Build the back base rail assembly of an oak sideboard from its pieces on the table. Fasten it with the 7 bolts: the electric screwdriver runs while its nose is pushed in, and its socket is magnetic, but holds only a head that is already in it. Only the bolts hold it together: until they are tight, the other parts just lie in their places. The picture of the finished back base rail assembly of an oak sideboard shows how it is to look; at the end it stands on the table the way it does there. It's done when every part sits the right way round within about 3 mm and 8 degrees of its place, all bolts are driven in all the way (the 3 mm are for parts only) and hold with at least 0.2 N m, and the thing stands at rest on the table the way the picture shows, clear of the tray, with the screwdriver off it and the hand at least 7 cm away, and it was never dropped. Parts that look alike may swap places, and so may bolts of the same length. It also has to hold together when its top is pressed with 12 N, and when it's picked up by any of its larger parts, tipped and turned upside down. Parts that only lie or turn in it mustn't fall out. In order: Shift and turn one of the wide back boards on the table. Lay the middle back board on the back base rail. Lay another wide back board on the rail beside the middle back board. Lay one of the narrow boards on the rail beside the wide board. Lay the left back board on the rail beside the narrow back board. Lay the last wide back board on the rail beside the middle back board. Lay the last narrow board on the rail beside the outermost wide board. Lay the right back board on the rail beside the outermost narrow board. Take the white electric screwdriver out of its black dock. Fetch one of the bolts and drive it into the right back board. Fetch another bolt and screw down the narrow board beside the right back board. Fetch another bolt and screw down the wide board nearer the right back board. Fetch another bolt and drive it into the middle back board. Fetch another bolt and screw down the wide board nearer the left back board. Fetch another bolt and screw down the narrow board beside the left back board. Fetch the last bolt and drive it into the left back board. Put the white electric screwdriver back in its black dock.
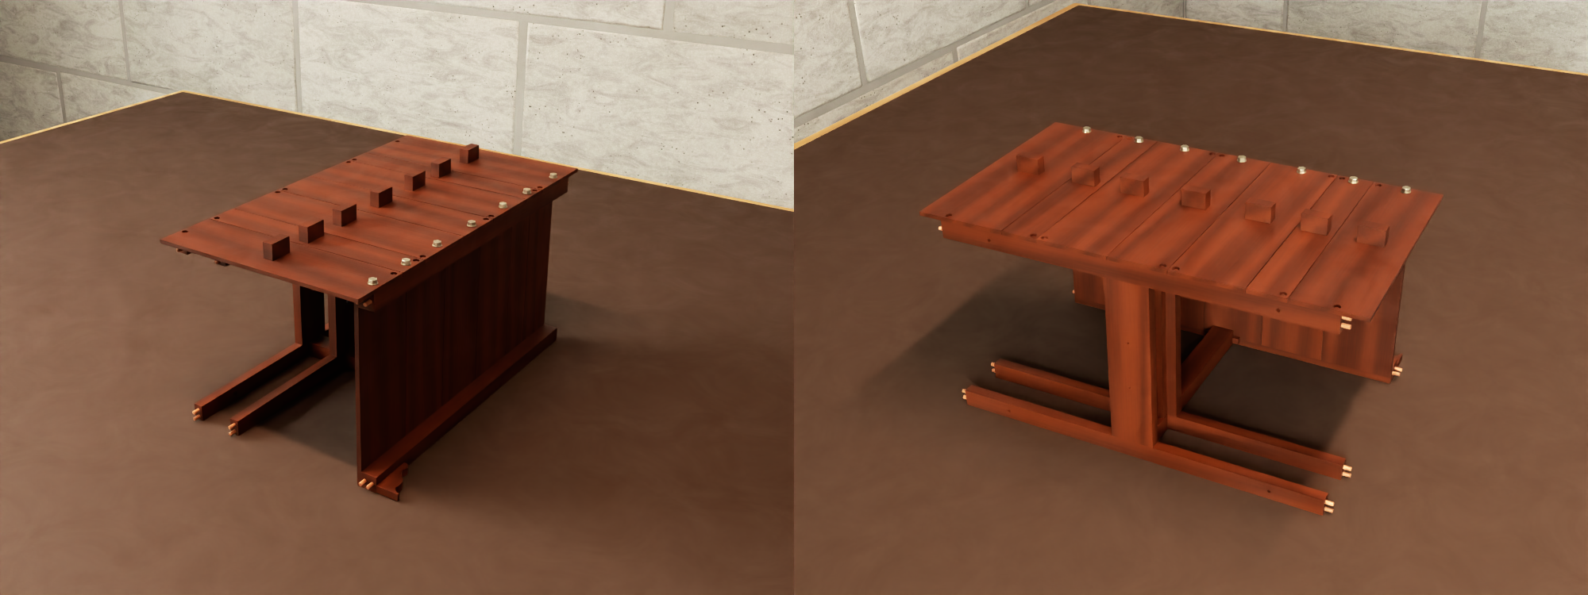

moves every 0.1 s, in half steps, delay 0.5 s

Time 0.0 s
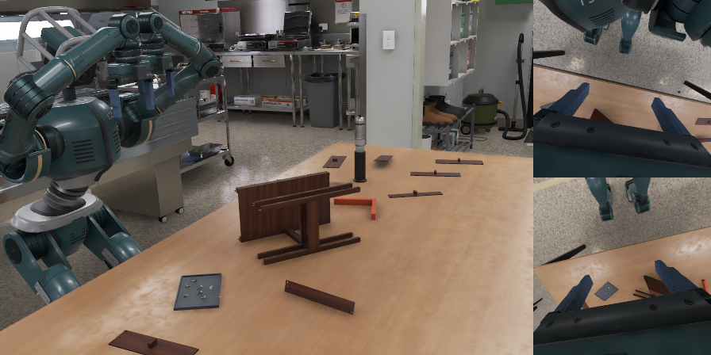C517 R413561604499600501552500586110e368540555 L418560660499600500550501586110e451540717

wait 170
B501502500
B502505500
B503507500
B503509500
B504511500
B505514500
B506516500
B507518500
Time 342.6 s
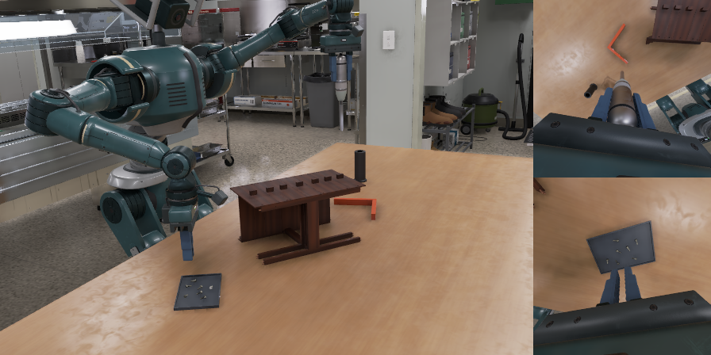C517 R451631524501600500499500400011e384547537 L554552653500600500403500476034e525511721

L468496430
L478504452
L490508478
L498506494
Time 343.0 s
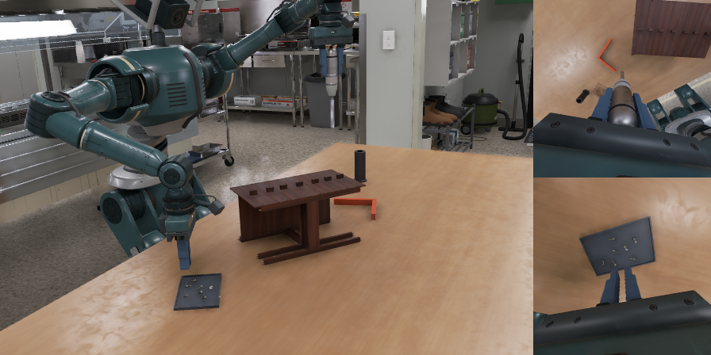C517 R450634523501600500499500400011e383548537 L546546635500600499403500476034e522506703

hold
hold
L500498500
hold
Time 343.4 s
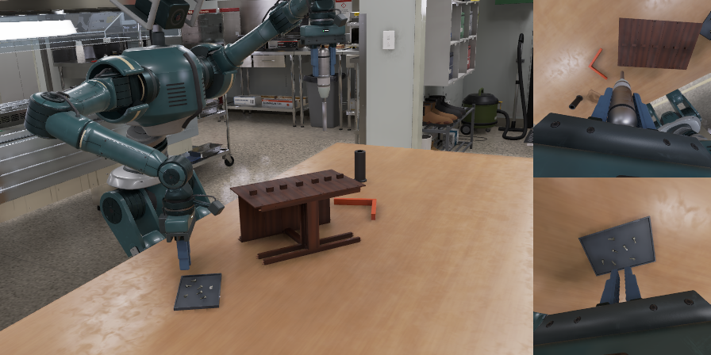C517 R450635523501600500499500400011e383548537 L538545616500600499403500476034e518506688

hold
hold
hold
hold
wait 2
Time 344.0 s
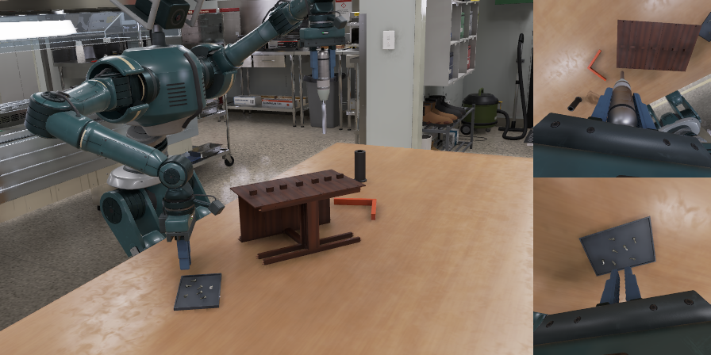C517 R450634523501600500499500400011e383548537 L538546616500600499403500476034e518507687

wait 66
R499500503500502500500
R501504512500510500500
R500510526500518500500
R500520543499528498500
R501528549499534498500e506500498
R501528538500528500500
R502524521500516500500
R499522510
R499514506
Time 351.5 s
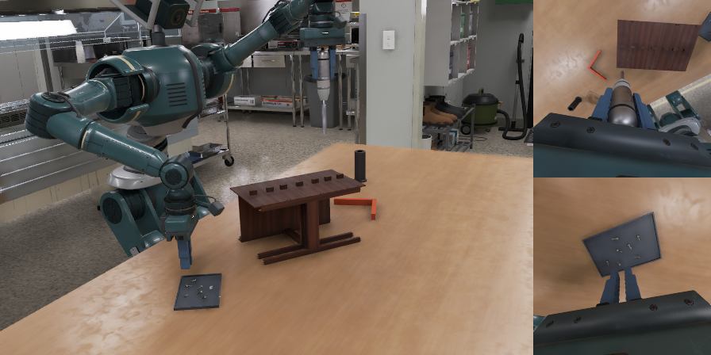C517 R450636527501600500489500401011e383548537 L538546616500600499403500476034e518507687

R500506500
hold
hold
hold
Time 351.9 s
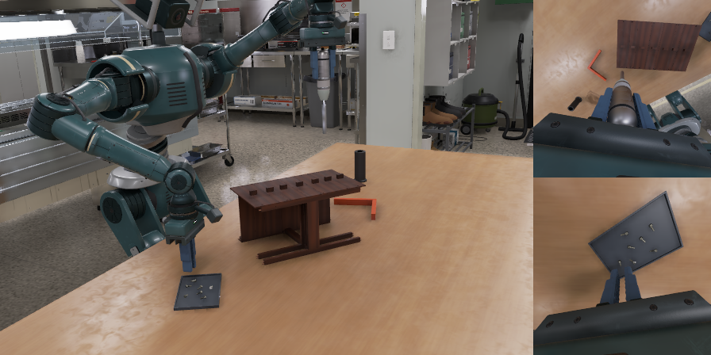C517 R450642534502600499472499404011e385548537 L538546616500600499403500476034e518507688

hold
hold
hold
hold
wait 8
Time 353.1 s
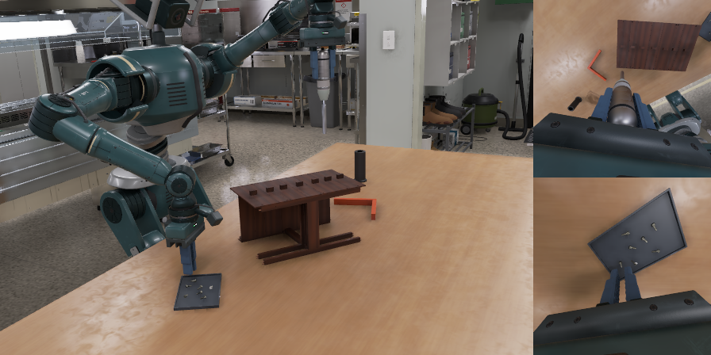C517 R450643534502600499472500404011e386549537 L538546616500600499403500476034e518507688

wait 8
R498502501
R497510502
R497520502
R499528503
R501528502
R498520501
R499510498500502500500
R500504500
hold
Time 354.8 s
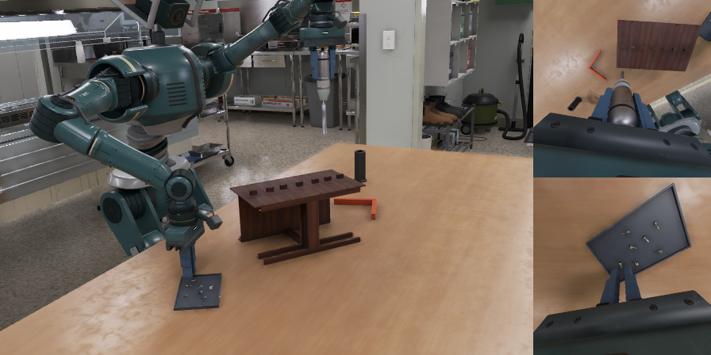C517 R449646535502600499472500404011e386550537 L538546616501600499403500476034e518507688

R500502500
R500502500502500499489
hold
R500502500500500500500
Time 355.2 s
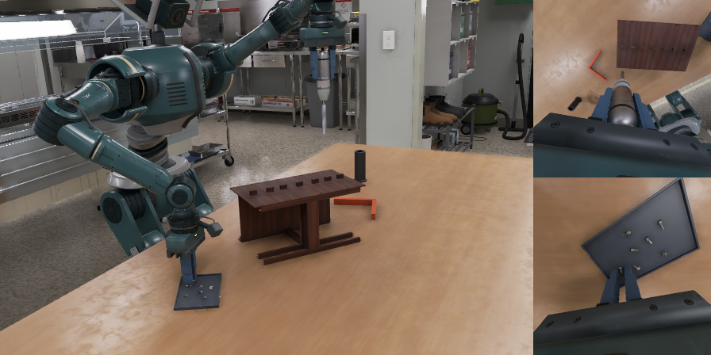C517 R449650535501600499472500404011e388551537 L538546616501600499403500476034e518507688

hold
hold
hold
hold
hold
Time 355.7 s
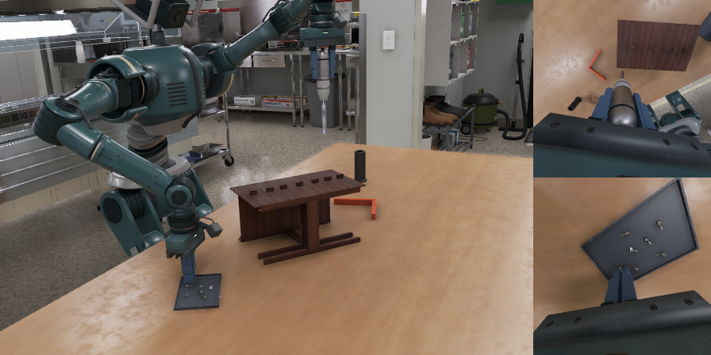C517 R449650534502600500471500404002e388551537 L538546616501600499403500476034e518507688

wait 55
R498490501 L503502505495500503500
R498474501 L509506511488500508500
R503444501500498500500 L523518521477500513500
R507420500502498499500 L533528528469500518500
R517404503503494498500 L539538530465500523500e538544583
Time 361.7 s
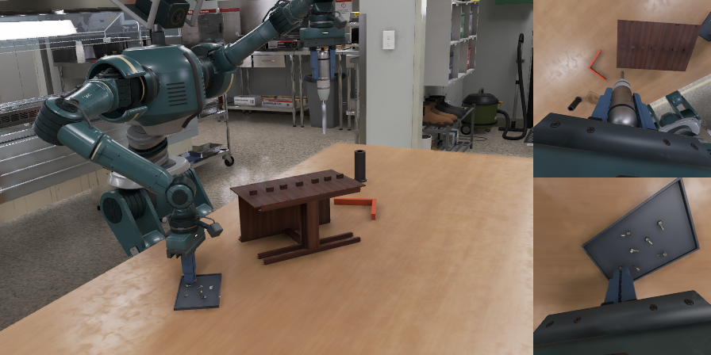C517 R450650534502600499471500404002e388551537 L538546616501600499403500476034e518507688

R529400507505490497500 L535542525467500522500
R545404511508484494500 L522538515477500515500
R559412514513480491500e528474496 L508528504487500509500
R571420518517474489500 L499518496
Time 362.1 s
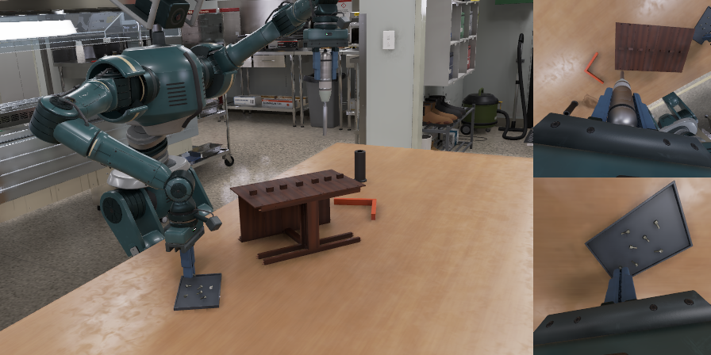C517 R450644535502600500472500404002e385550537 L540548618496599490403493477034e522509694

R579430522517470486500 L497514495
R584442529518468483500
R587450534516470480500 L500502500
R587458541514470481500
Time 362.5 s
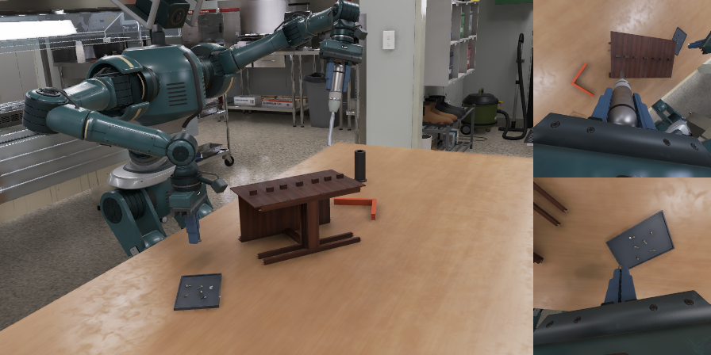C517 R456623536505600503479504402002e382545538 L547556623481593468405474480034e529519709

R587464548513470480500 L500498500498500501500
R589472554515472478500e563496504
R592478559513472477500
R588480564512472475500
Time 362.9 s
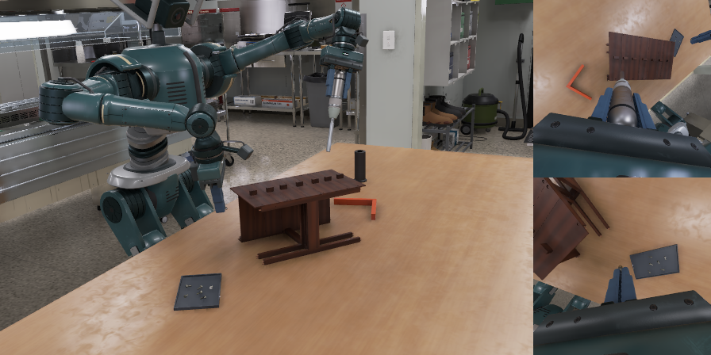C517 R470609540511598516498516401002e393541536 L547560622480592466406473481034e530521710

R585482571512474475500
R583484575511474473500
R580490577511474473500
R577498581510474472500
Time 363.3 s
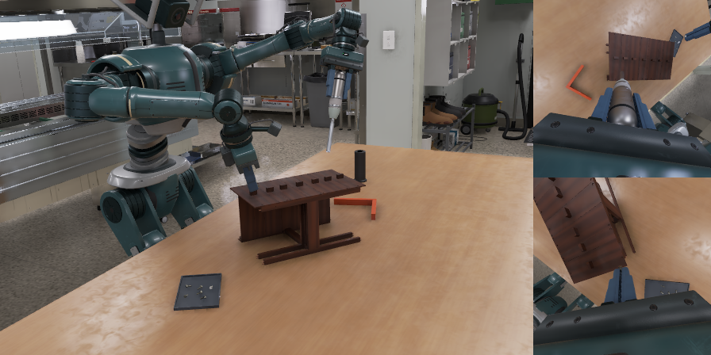C517 R492599552521592532526526407002e407540537 L547560622480591465406472481034e530521711

R576504586511474469500e559526524
R571506590510474467500
R567506590509474463500
R560508590508474461500
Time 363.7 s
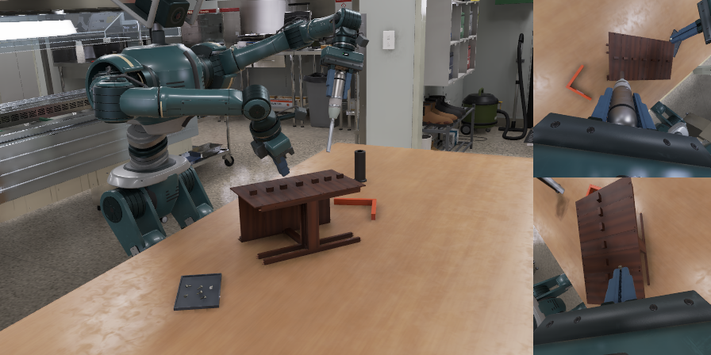C517 R510595567529584545550528418002e421543540 L547560622480592465406472481034e530521711

R552510586508476461500
R536516569506482470500
R518522548506490480500
R505518526502496489500
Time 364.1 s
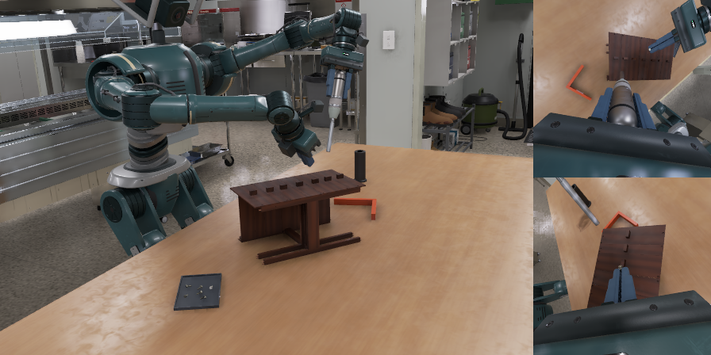C517 R527596586535573558570520432002e433549545 L547560622480592465406472481034e530521711

R499514510501498494500
hold
R498502501
hold
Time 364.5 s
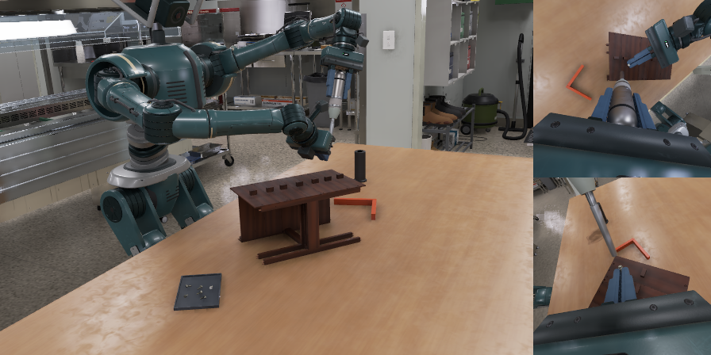C517 R537597602541560568583505445002e441559551 L547560622480592465406472481034e530521711

hold
hold
hold
hold
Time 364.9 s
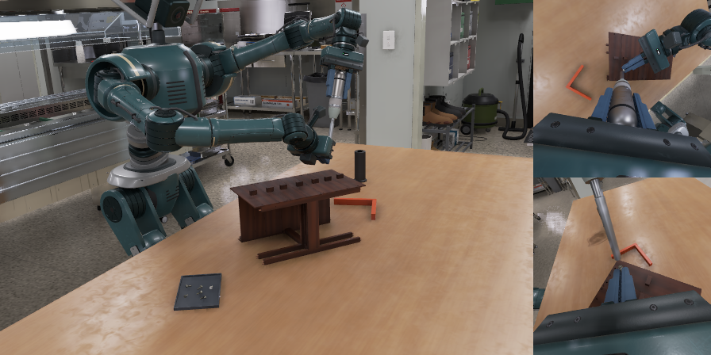C517 R539601607543556571586499448002e442562552 L547560622480591465406472481034e530521711

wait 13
L498498497
L496498493
L494500492
L494502492
L496506493
L497508495
L497506499
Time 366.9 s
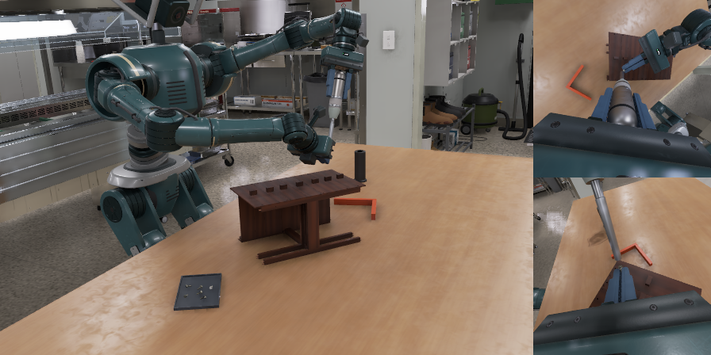C517 R539601607543556571585500448002e442562552 L547560622480591465406472481034e530521710

L497504499500502500500
L497502499493528490500
L499502498486566476500
L500502500481588467500
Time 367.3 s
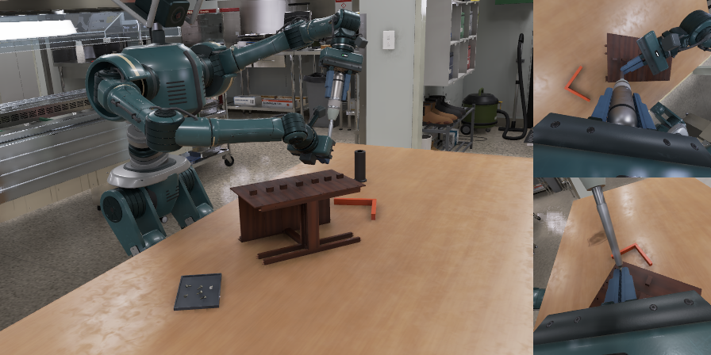C517 R539601607543556571585500448002e442562552 L546561620480591465406472481034e530521709

L501502502478594467500
L501502502479594464500
L499502498480592466500e502508496
L499502498480594466500
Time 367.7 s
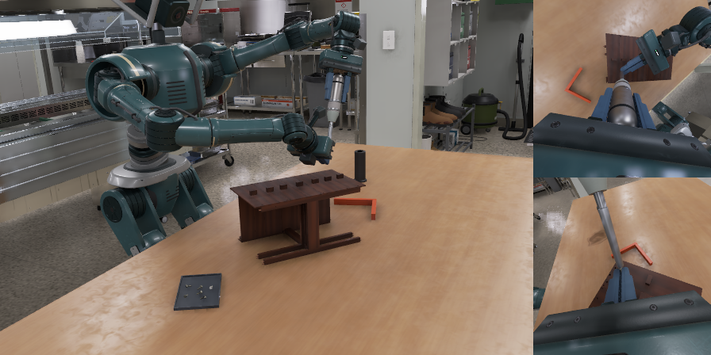C517 R538601607543556571585500448002e442562552 L546562620480591465404475489034e530522709

L499502498479594464500
L499502498485566474500
L499500498495528489500
hold
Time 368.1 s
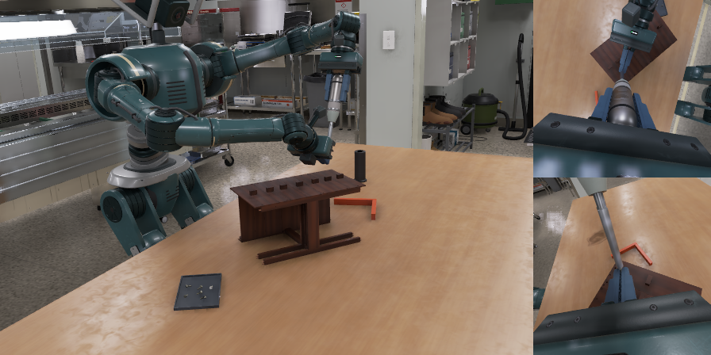C517 R539601607543556570585500448001e442562552 L545562621479591465412498548034e531526709

L500500500500500500500
L500500500
hold
hold
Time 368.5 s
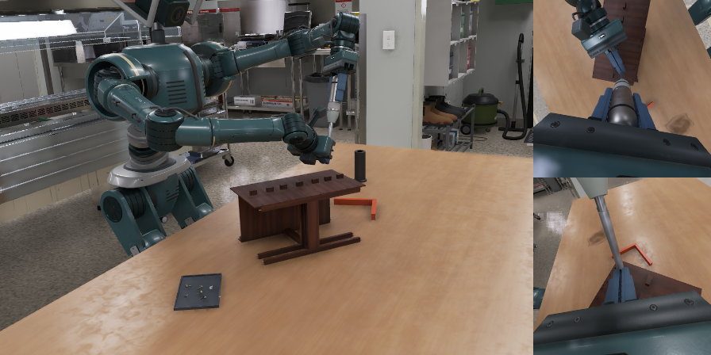C517 R539601607543556571585500448002e442562552 L545563621479592466467527591034e532528709

hold
hold
hold
hold
